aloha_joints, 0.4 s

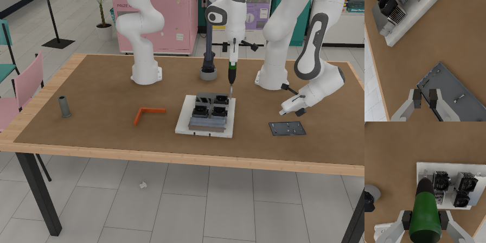R joints 22 7 44 125 -7 50 -21, 294 134 250, 0 0 -100, 100 0 0, 37. L joints -62 22 46 144 41 43 -4, 472 368 89, -1 -70 -71, -74 48 -46, 11. Camera 1746 107 939, -80 -12 -59, -13 99 -3
[-1.088, 0.391, 0.809, 2.511, 0.711, 0.755, -0.068, 0.14, 0.376, 0.128, 0.764, 2.175, -0.115, 0.875, -0.362, 0.46]

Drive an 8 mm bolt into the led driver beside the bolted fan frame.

[-1.004, 0.321, 0.781, 2.547, 0.571, 0.587, -0.120, 0.14, 0.374, 0.127, 0.765, 2.175, -0.111, 0.875, -0.369, 0.00]
